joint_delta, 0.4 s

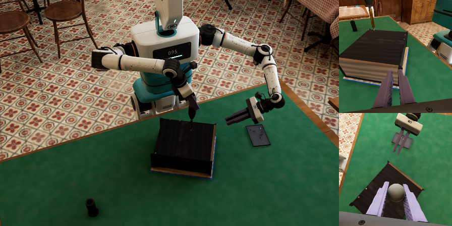R joints 126 27 -108 87 -44 72 142, 469 -24 1119, 0 41 -91, 100 1 0, 33. L joints 73 52 -86 72 -37 83 -92, 456 182 914, -28 -81 -51, -96 26 11, 14. Torso joints 345. Base. Camera 1446 -502 2160, -66 24 -71, 36 93 -2

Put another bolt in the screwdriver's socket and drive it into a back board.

R478597469496480532401467 L599594461570311528604500 B500500500
